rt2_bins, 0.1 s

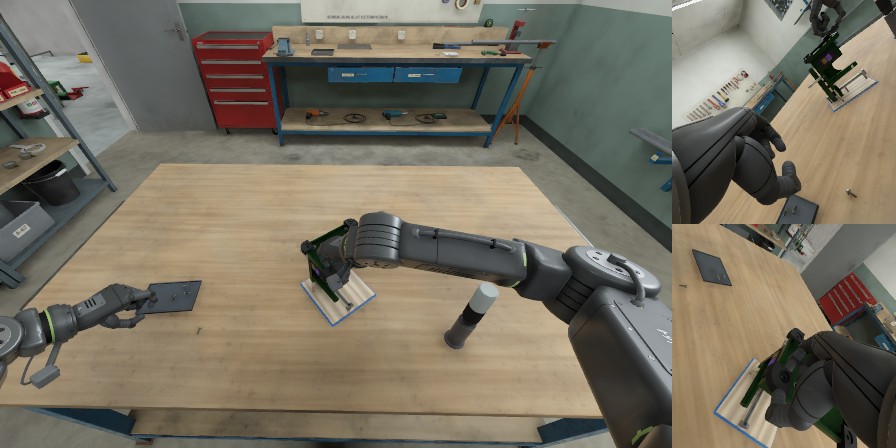R 464 9 211, 0 0 -100, 80 61 0, 13, tips 14 22 90, 15 57 91, 5 38 54, -8 35 48, -18 35 44. L 402 390 162, 33 -27 -91, -69 58 -42, 6, tips 15 -26 91, 15 -53 92, 5 -36 62, -8 -34 55, -18 -33 50. Base. Camera 135 2 670, 72 0 -69, 0 -100 0

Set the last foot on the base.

0 129 128 126 131 130 126 255 128 128 128 128 128 128 128 128 128 128 128 128 128 128 128 128 128 128 128 128 128 235 128 128 128 128 128 128 128 128 128 128 128 128 128 128 128 128 128 128
